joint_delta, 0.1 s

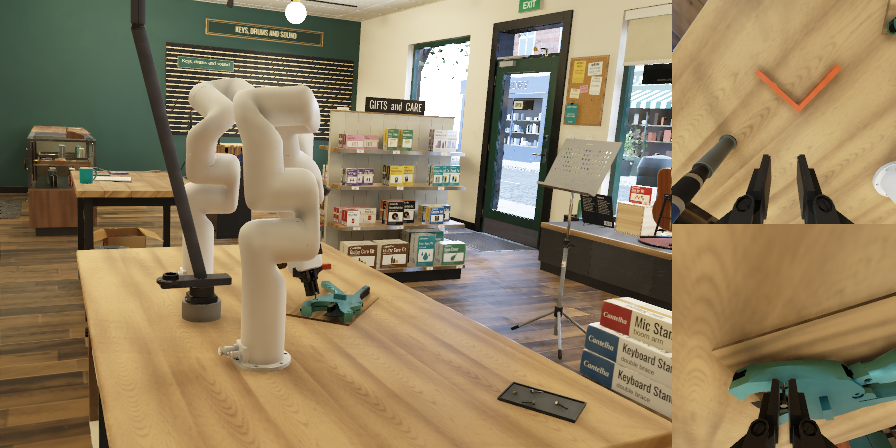R joints -87 -11 147 135 -15 48 -45, 300 -19 827, 16 -31 -94, 90 44 1, 8. L joints -80 -30 59 135 28 64 98, 432 431 963, 0 0 -100, -69 -72 0, 26. Camera -349 -1552 1293, 42 89 -17, 91 -41 6

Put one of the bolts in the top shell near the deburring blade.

R500497500501502496500498
